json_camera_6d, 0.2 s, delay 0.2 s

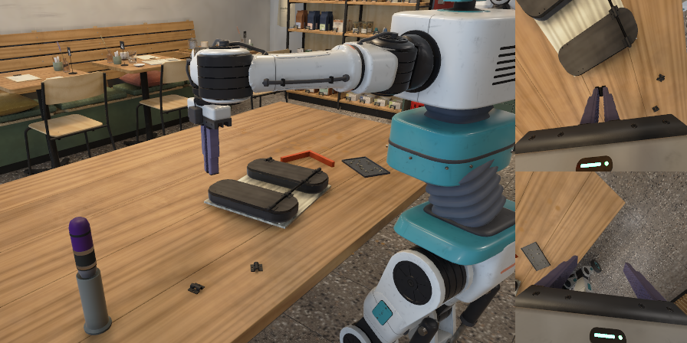R 732 -293 1377, 0 92 40, 98 8 -17, 112. L -114 -10 1058, 0 92 40, 58 32 -75, 10. Base. Camera 565, 0 -92 -40
{"right": {"position": [0.732, -0.293, 1.377], "rotation": [0.187, -0.392, 0.901, 0.982, 0.078, -0.170], "gripper": 0.112}, "left": {"position": [-0.114, -0.010, 1.058], "rotation": [0.814, -0.233, 0.532, 0.581, 0.320, -0.748], "gripper": 0.010}, "base": [0.000, 0.000, 0.000]}

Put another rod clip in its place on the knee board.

{"right": {"position": [0.733, -0.293, 1.377], "rotation": [0.186, -0.392, 0.901, 0.982, 0.078, -0.169], "gripper": 0.112}, "left": {"position": [-0.115, -0.005, 1.110], "rotation": [0.629, -0.310, 0.713, 0.777, 0.254, -0.576], "gripper": 0.000}, "base": [0.000, 0.000, 0.000]}
